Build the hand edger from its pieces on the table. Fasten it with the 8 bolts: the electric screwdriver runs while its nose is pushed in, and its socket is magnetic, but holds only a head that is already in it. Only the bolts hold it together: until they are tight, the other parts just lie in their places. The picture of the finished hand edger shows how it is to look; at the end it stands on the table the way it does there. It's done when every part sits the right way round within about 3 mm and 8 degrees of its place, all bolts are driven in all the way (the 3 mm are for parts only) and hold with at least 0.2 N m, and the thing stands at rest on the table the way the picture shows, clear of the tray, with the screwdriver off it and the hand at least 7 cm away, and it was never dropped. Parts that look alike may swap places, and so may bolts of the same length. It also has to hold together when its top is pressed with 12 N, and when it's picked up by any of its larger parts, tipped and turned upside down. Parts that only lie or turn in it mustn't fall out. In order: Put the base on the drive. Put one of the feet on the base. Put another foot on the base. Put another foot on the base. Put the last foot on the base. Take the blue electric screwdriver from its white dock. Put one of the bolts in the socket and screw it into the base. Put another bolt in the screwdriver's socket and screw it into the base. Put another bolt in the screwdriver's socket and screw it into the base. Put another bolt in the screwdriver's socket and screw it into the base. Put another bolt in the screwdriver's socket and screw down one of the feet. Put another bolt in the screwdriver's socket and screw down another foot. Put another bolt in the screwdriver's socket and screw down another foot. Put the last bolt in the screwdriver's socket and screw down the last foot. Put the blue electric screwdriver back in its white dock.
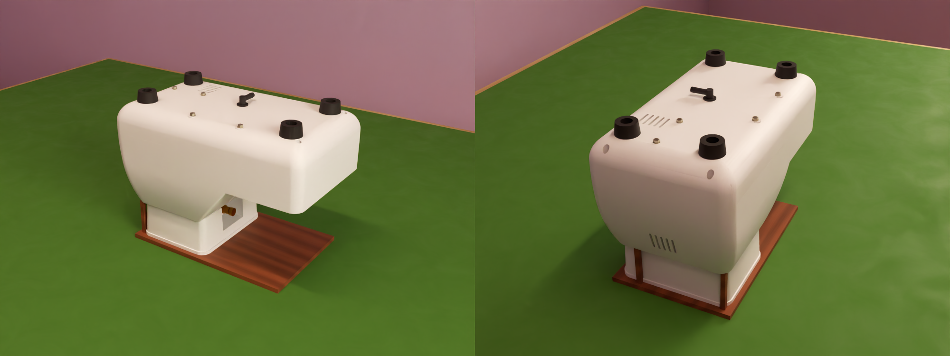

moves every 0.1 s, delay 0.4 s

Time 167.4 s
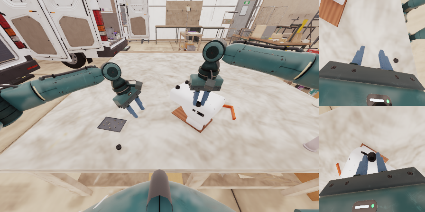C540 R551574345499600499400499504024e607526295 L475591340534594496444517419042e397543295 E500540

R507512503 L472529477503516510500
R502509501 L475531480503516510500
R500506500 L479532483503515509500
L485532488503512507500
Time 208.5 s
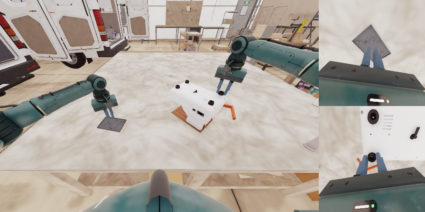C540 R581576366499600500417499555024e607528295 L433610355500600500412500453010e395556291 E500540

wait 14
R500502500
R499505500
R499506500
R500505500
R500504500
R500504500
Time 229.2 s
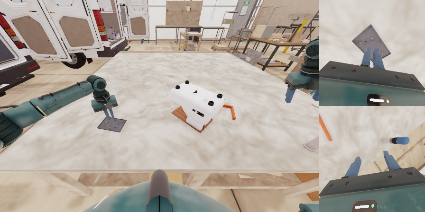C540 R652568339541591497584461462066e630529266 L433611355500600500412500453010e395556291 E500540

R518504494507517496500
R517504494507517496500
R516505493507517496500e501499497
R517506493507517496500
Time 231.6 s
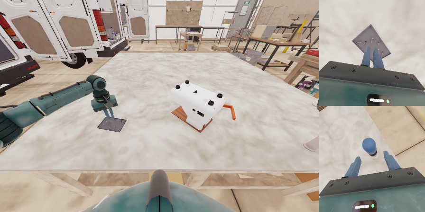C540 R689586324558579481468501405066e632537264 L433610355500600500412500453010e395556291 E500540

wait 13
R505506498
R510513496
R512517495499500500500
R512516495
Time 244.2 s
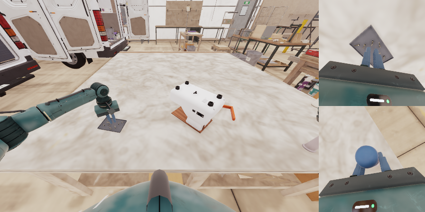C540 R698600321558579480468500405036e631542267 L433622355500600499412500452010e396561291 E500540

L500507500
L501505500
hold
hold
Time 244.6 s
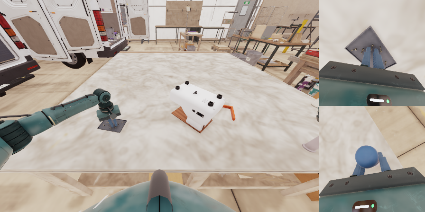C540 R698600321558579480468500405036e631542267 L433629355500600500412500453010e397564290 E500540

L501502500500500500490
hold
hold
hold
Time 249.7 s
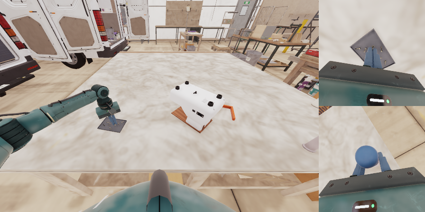C540 R698583321558579480468500405036e631537265 L437619355511599493416506446002e398561292 E500540

R457470512503489503500 L536487503491490486500
R452474513503488504500 L537489503491491486500
R449479513503488504500e502495492 L536490504491491486500
R448481514503488503500 L536490504491491486500
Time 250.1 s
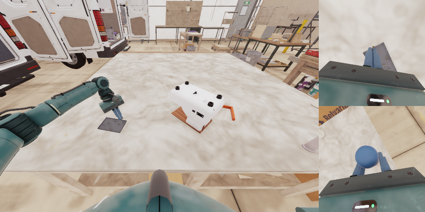C540 R691564323557581487476502403036e633533260 L450611356533593482426514434002e404562297 E500540

R447482514503488503500 L537489504491490485500
R448483515502488503500 L536490504491490485500
R447484515502488503500 L536489504491491486500
R446485514502488503500 L535489504491491486500
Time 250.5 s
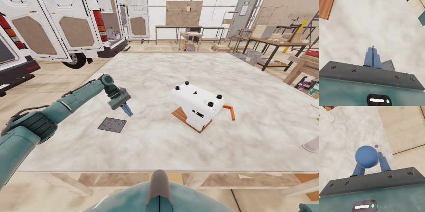C540 R671554328554584501493506400036e634531256 L466607357554581476439518422002e412564300 E500540

R446486514502488503500e495490509 L535488504491491486500e512508502
R444487514502487502500 L536487504491490486500
R444487514502488501500 L534485505491490486500
R444489514502488501500 L533482505490491485500
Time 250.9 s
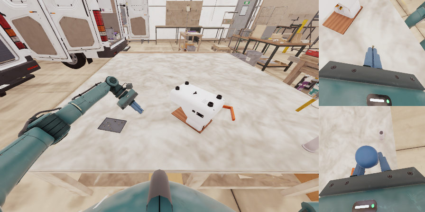C540 R649547334550586513510509401036e633530259 L481602359573564475454518413002e419569302 E500540

R445490513501487501500e489488517 L530480504491491485500
R446491513501487501500 L527479504491490486500
R445489514501488500500 L523475504491491486500
R445489515501488500500 L518472504492492487500
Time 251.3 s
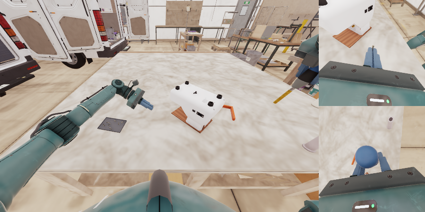C540 R626541340544586524528513405036e630525265 L496596361587544479471513405002e425572302 E500540

R445490515501487500500e481484522 L512474502494493490500e498503497
R445490514502487499500e479478518 L506478501495495493500
R445489513502488498500 L502485501
R445489513501488498500e473482521 L501493500499499498500
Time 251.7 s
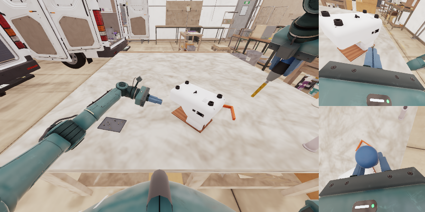C540 R603536345539586533544514411036e623519274 L507585363597522487485504401002e427576301 E500540

R445491513500488498500 L500497500
R446493512501488498500
R446495512501488498500
R447496513501488497500e467489519
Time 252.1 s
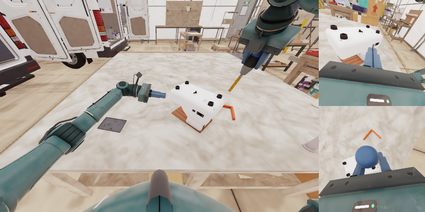C540 R579532351534585541560514421036e613511283 L510577364599513491491499400002e426577300 E500540

R446496512501488496500
R446496511501488496500
R446498512500488496500
R449502512500488496500e461495513
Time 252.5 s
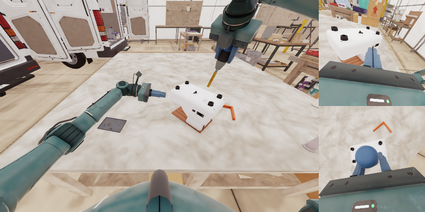C540 R556530356528584547573513433036e599506292 L510577364599513492492499400002e426577300 E500540

R450507512501488495500
R452510511501489495500
R459516509501491496500 L500499500
R471519506501493497500
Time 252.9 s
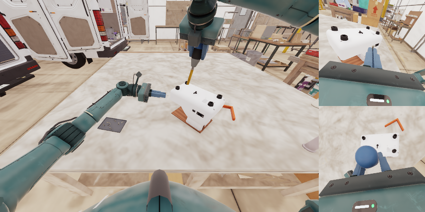C540 R533530362525582552585507447036e582504299 L510577364599513492492499400002e426577300 E500540

R484519503500495497500
R493516501500497498500e497504502
R498511500
R500506500
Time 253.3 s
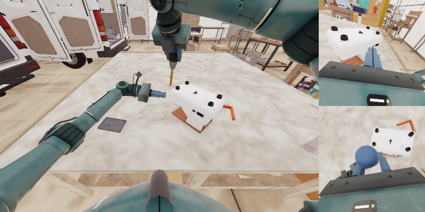C540 R514536366522580556592502460036e568506303 L510577364599513492492499400002e426577300 E500540

hold
hold
hold
hold
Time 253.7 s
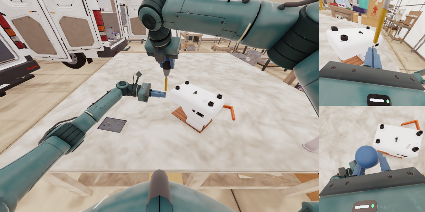C540 R511542366522579557593500464036e567508304 L510577364599513492492499400002e426577300 E500540

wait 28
L500498499
L500497499
L500497500
L500497500
L500497500
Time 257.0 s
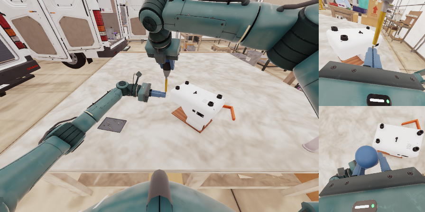C540 R511542367522579557593500464036e567508304 L510577364599513492492499400002e426577300 E500540

L500497500
L499498500
hold
L500498499
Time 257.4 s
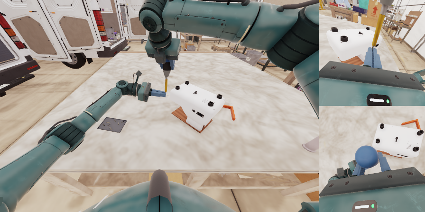C540 R511542367522579557593500464036e567508304 L510576363599513492492499400002e426577300 E500540

L501498498
L502498499
L502498501
L501498502
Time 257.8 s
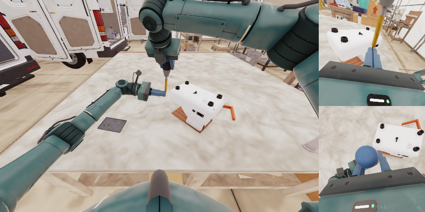C540 R511542367522579557593500464036e567508304 L510575363599513492492499400002e425576300 E500540

L499499501
hold
L500499499
hold
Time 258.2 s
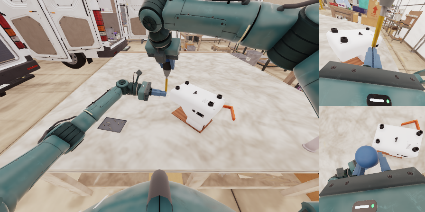C540 R511542367522579557593500464036e567508304 L511575364599513492492499400002e426576300 E500540

hold
hold
hold
hold
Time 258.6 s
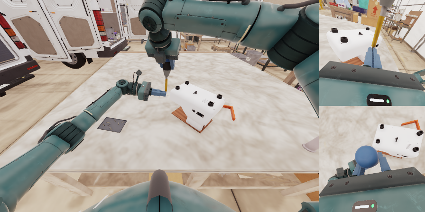C540 R511542367522579557593500464036e567508304 L510575363599513492492499400002e426576300 E500540

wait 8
R499499500500495500500
R499499500500488500500
R499499500500483501500
R499499500500481501500
R498499500500480500500
R498500500500480500500
R498500500500481500500e518505497
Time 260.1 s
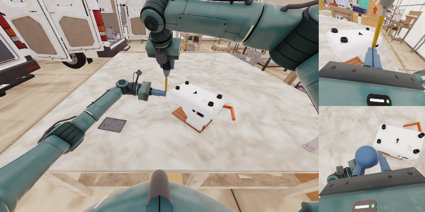C540 R511542367516579559597500475036e572508304 L511575364599513492492500400002e426576300 E500540

R499500500499481500500
R498499500500481500500
R499499499500481500500
R499499499500481500500
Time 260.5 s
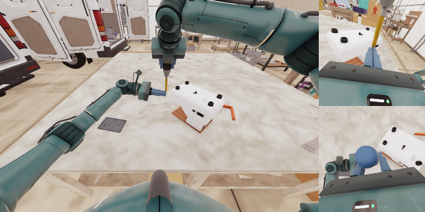C540 R510542367495579561600500508036e580511303 L510575364599513492492499400001e426576300 E500540

R499500499500481500500
R499500499500481500500
R499500499500481500500
R499499499500481500500e508507499
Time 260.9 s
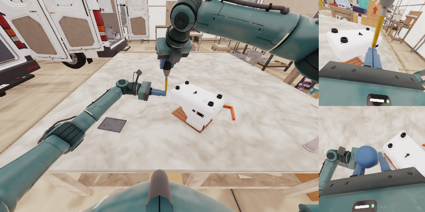C540 R509542366480579558595500532036e587515303 L511575363599513492492499400002e426576300 E500540

R499499499500480500500
R499499499500485500500
R500500500500493500500
R500499500
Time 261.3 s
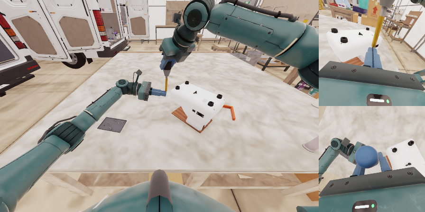C540 R509542366465579550582500557036e591519302 L511575363599513492492499400002e426576300 E500540

R500498500
hold
hold
hold
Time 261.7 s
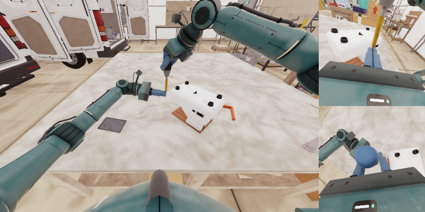C540 R508542366456579543571501571036e592522302 L511575364599513492492499400002e426576300 E500540

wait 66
L500501500
L500500500
L500499500
L500498499
L501498499
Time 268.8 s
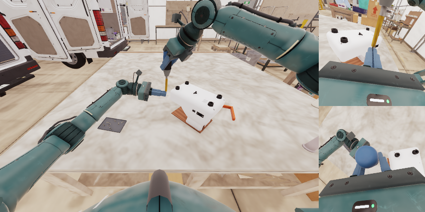C540 R508542366457579543571500571036e592521303 L511575364599513492492500400002e426576300 E500540

L501499500
L500498502
L499498502
L498498500
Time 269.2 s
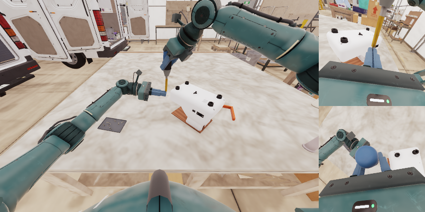C540 R508542366457579543571501571036e592521303 L511575363599513492492499400002e426576300 E500540

hold
L500499498
L500500499
hold
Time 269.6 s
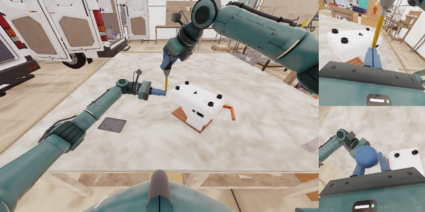C540 R508541366456579544571500571036e592521302 L510575364599513491491499400002e426576301 E500540

hold
L500499500
hold
hold
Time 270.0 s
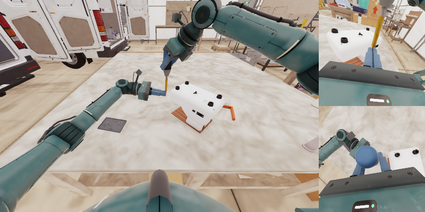C540 R508542366456579543571501571036e592521303 L510575364599513492492499400002e426576300 E500540

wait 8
R499499500
R499499500500503500500
R500499501500511500500
R501499501501517500500
R501499500501519500500
R501499500500519500500
R501499501500519500500e489487500
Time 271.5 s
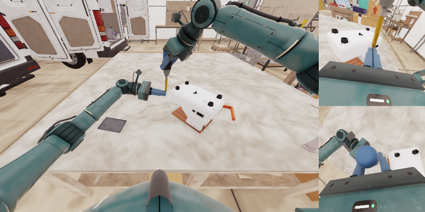C540 R508541366458579545573501568036e591520303 L510575364599513492492499400002e426576300 E500540

R501499501500519500500
R501499501501520500500
R502500500501520500500
R502500500500519500500
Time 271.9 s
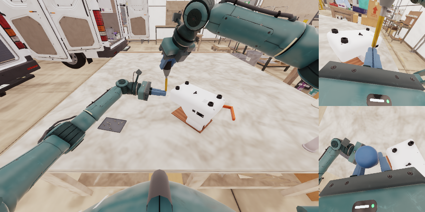C540 R509541366472579555589500545036e588516302 L510575364599513492492499400002e426576300 E500540

R502500501500519500500
R502499500500519500500e482490501
R501499499501519500500
R502499499501520500500
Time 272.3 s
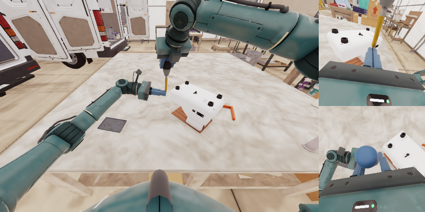C540 R509541367490579560598500517036e582512303 L510575364599513492492499400002e426576300 E500540

R501500499500519500500
R502500500500519500500
R501499499501515500500
R501498499501508500500
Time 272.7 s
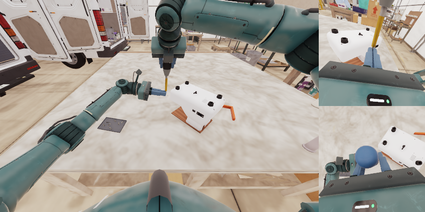C540 R510541367507579561599500489036e574508304 L510575364599513492492499400002e426576300 E500540

hold
R500498500
R499498500500500500500
hold
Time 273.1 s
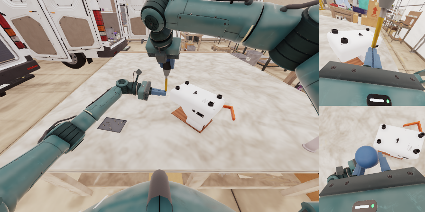C540 R511542367522579558594500465036e567508304 L510575364599513492492499400001e426576300 E500540

hold
hold
hold
hold
